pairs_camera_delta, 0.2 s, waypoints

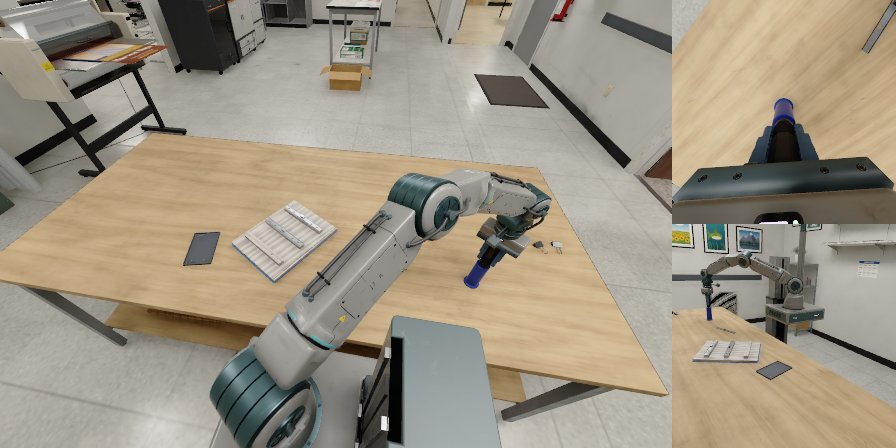R 447 100 795, 0 68 73, -69 -53 49, 29. Base. Head -80 47. Camera 785, 0 -68 -73

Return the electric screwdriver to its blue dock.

position x=-1 y=+1 z=+0 rotation rx=-0.2 ry=-0.2 rz=+0.2 grip=+33 | base forward=+0 left=+0 turn_left=+0.0
